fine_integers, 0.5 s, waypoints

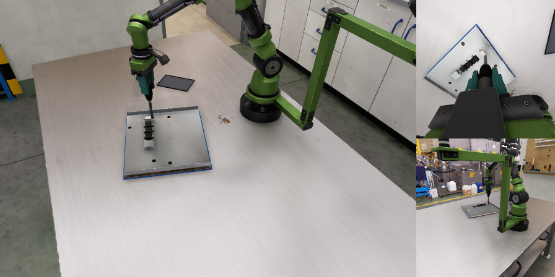R 418 -115 158, 0 0 -100, -71 -70 0, 30. Camera 634 802 752, -33 -66 -67, -90 44 0
41757,-11483,15764,28971,-12107,-51,2959

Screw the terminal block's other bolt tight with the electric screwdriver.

41731,-11456,15348,28986,-12099,-27,4
